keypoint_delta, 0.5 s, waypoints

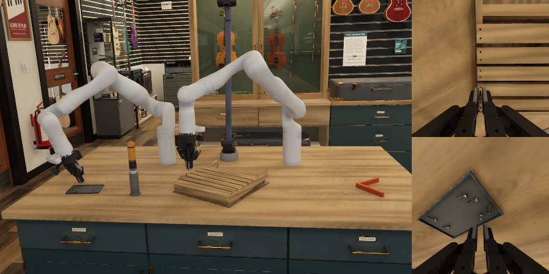R -601 584 1657, 23 93 28, -77 0 64, 10. L -96 527 1634, 0 100 0, 78 0 -62, 6. Camera 633, -1 24 97, 100 4 0

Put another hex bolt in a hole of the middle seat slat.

R501513503500500499500499499 L498510500500500503508500498
